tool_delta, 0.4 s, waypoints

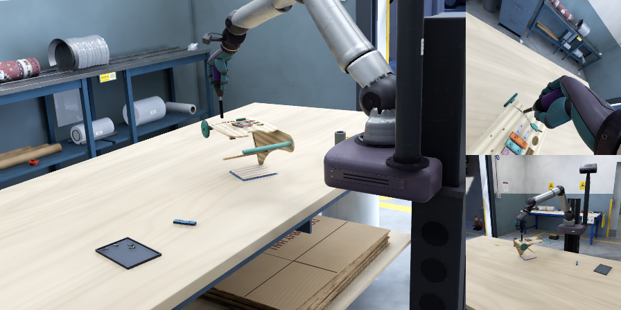R -67 330 1927, 1 100 2, -58 -1 81, 26, tips 15 25 124, 21 66 125, 3 66 125, -12 61 122, -28 62 109. Base. Camera 622, -2 28 96, 100 6 0

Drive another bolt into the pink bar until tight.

R500499510500500500485t503534487i499479493m501489496r500500500l500500500
